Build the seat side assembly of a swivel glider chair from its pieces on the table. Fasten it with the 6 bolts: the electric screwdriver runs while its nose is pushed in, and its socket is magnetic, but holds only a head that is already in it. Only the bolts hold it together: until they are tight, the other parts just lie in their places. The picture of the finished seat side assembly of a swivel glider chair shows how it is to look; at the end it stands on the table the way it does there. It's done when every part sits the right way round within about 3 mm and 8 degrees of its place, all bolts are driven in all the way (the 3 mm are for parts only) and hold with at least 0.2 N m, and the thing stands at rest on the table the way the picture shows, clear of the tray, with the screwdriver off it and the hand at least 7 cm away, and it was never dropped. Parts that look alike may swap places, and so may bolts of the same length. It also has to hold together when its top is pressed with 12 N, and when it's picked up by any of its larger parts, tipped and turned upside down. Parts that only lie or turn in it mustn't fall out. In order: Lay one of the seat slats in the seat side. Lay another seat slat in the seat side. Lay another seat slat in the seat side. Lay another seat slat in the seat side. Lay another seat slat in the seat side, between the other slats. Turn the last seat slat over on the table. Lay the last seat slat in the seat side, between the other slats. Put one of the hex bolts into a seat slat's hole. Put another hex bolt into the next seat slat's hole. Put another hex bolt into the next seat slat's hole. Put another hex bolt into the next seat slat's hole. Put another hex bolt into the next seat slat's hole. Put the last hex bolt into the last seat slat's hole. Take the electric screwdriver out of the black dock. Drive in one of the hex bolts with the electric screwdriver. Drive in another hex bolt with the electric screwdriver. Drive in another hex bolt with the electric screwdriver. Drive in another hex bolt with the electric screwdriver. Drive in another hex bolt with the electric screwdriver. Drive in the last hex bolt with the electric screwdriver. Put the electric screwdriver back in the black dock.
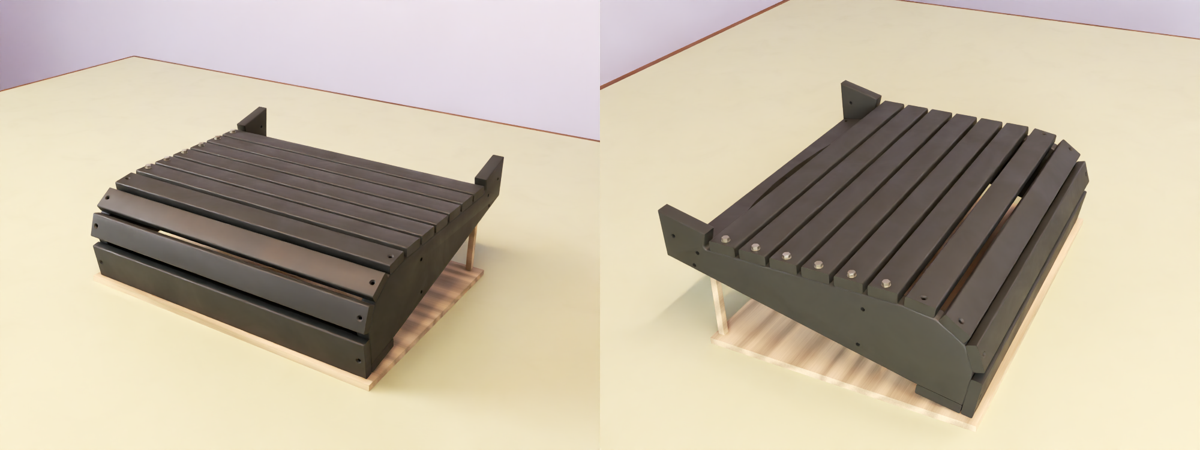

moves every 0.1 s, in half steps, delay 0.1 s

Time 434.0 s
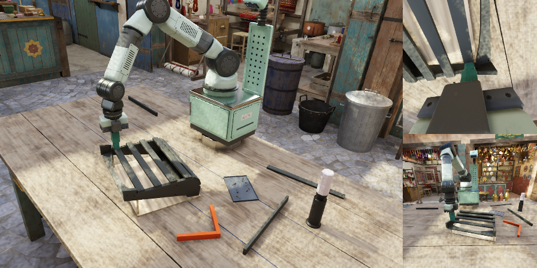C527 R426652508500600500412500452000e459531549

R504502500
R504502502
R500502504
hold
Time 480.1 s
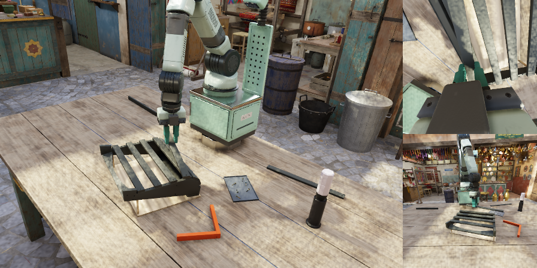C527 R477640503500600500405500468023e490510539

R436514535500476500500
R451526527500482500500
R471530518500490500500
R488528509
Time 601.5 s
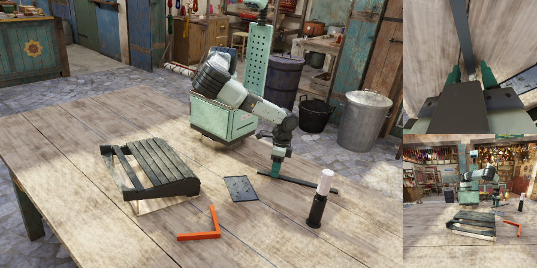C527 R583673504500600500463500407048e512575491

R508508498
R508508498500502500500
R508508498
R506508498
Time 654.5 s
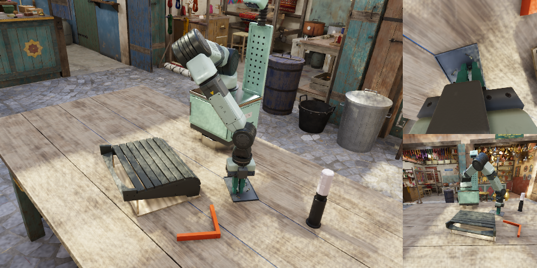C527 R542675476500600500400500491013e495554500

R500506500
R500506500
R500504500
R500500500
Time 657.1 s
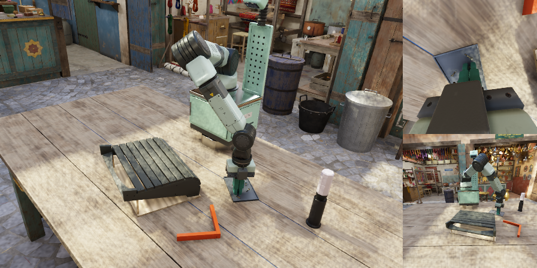C527 R542676476500600500400500492006e495555500

R500480500500484500500
R502486502500466500500
R502496504500450500500
R504500504500436500500
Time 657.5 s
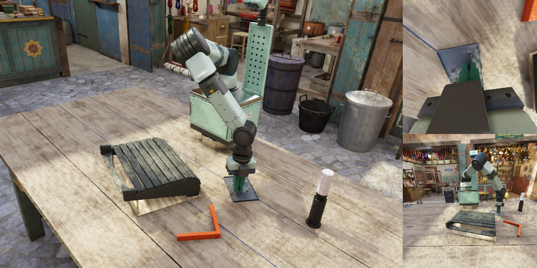C527 R542673476500600500402500478006e494553501

R504500504500428500500e492508500
R504500506500426500500
R502500506500426500500
R502500504500426500500
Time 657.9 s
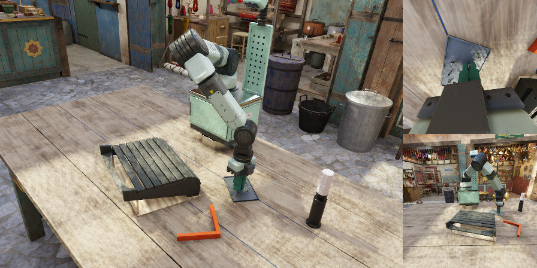C527 R543673477500600500426500433006e493554501

R502500504500426500500e492508500
R502500504500428500500
R502500504500434500500
R502500504500446500500
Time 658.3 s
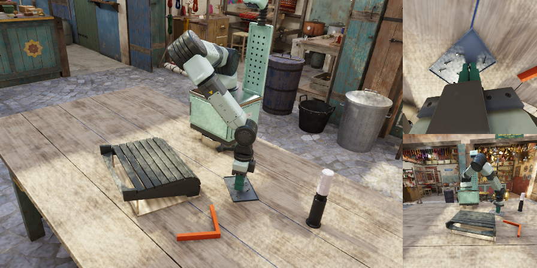C527 R543673478500600500473500404006e492555501

R502502504500458500500
R502510502500474500500
R500514500500488500500e496516496
R500510500
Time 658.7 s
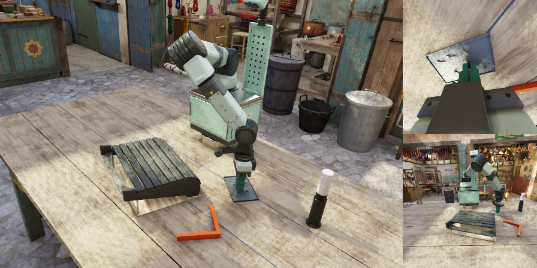C527 R544674479500600500505500400006e492556501

R500506500
R500504500500500500500
R500504498500500500508
hold
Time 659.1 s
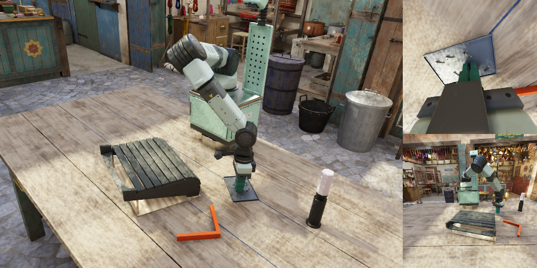C527 R544676479500600500507500400006e492558500

R500500500
hold
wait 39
R500496500500500500514
R498484500500500502500
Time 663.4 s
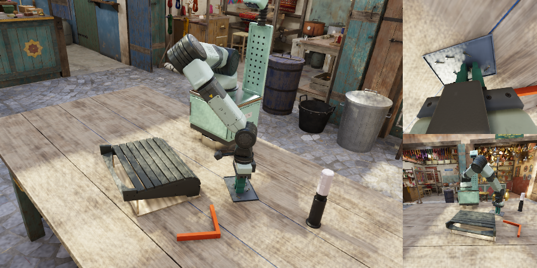C527 R544676479500600500506500400014e492558500

R498470502498500506500
R498460500499500518500
R498462500498500530500
R496476500496500542500
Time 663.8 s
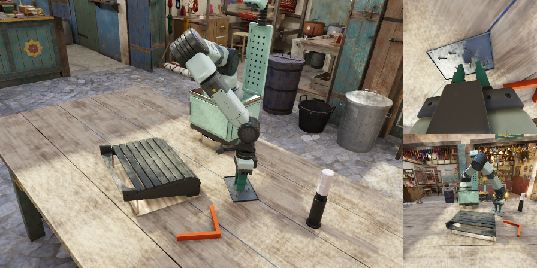C527 R543670479494600499506500400028e495552501

R496488502497500556500
R496492500496500570500e640524466
R496490500494500578500
R498488502494500582500
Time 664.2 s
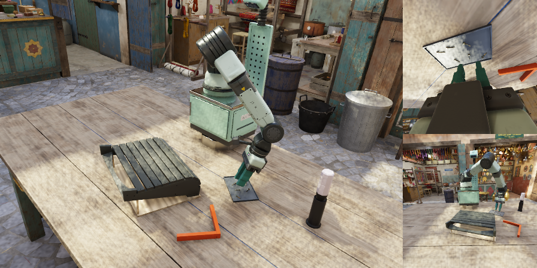C527 R542666479456590497507500400028e518551495

R500486500494500576500
R502490500496500566500
R502498502497498554500
R502514502498498538500
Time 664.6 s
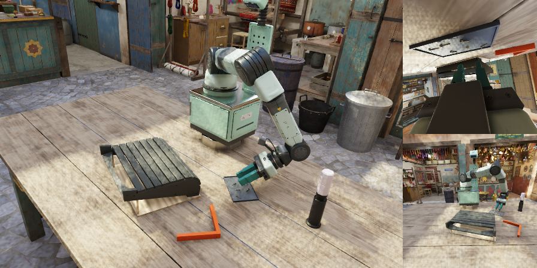C527 R542664479415553494506500400028e548565493

R500526502497500524500
R498528502e514546501
R498522500
R500512500
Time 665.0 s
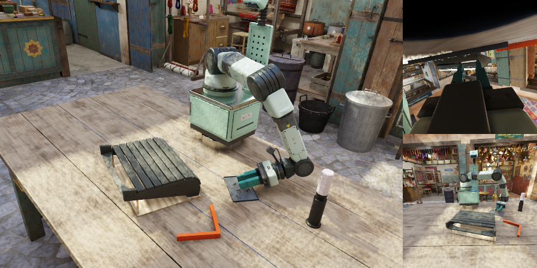C527 R542668479406534494507500400028e557578494

hold
hold
hold
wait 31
R500500500500500500484
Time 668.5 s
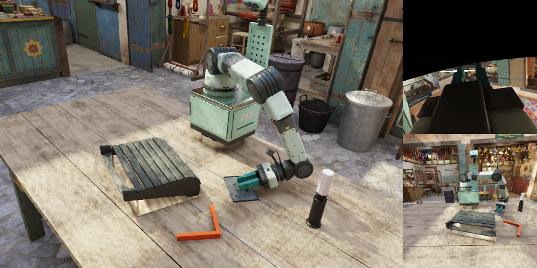C527 R542669479406535493507500400028e557579494

R500504498
R502508498
R504510498500502500500
R502510498
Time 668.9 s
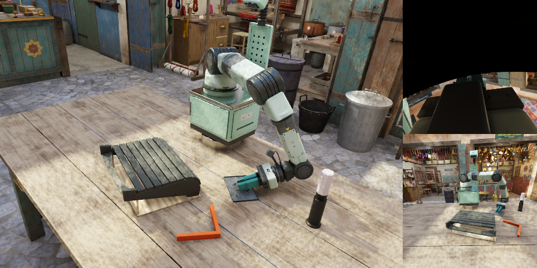C527 R542670479406535494507500400012e557580494

R500510498
R500510500
R502508500
R502506500
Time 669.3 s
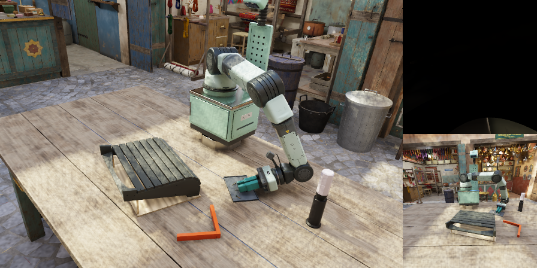C527 R543672479406535494506500400012e558582494

R500504500
R500504500
R500506500
R500500500
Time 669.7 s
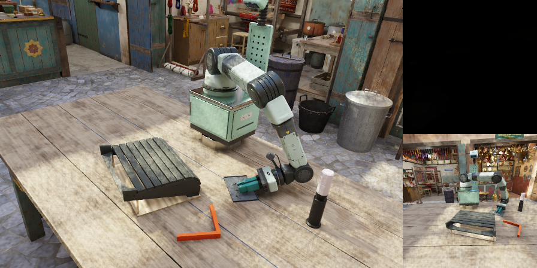C527 R543673479406534494506500400012e558583495

hold
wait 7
R500500500500500500494
hold
hold
